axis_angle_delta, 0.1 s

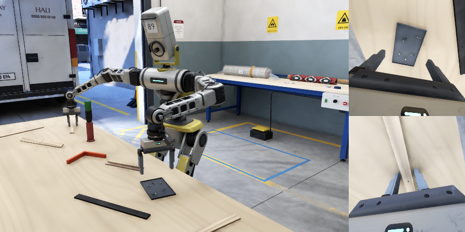R 202 -702 773, 1 -1 -100, -81 59 -1, 38. L 532 343 847, 0 0 -100, 87 -50 0, 110. Base. Camera 1305 1023 1306, -77 -59 -24, -61 79 -1

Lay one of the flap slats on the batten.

right position: 0.0 0.0 0.0; gripper: 3.5
